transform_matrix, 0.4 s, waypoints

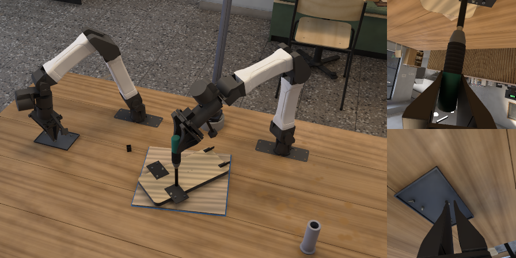R 324 -526 41, -3 -18 -98, 94 -34 4, 9. L 386 -5 202, 62 -57 -54, 67 74 0, 30. Camera 1355 363 1150, -73 -24 -64, -32 95 1
right matrix: 0.344 0.939 -0.027 0.324 0.922 -0.343 -0.181 -0.526 -0.179 0.037 -0.983 0.041; gripper: 0.009
left matrix: -0.398 0.672 0.624 0.386 0.360 0.740 -0.568 -0.005 -0.844 -0.001 -0.536 0.202; gripper: 0.030

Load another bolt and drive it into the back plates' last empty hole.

right matrix: 0.383 0.918 -0.100 0.296 0.889 -0.396 -0.232 -0.555 -0.252 0.000 -0.968 0.035
left matrix: -0.400 0.672 0.623 0.386 0.360 0.741 -0.568 -0.005 -0.843 -0.003 -0.538 0.202; gripper: 0.020
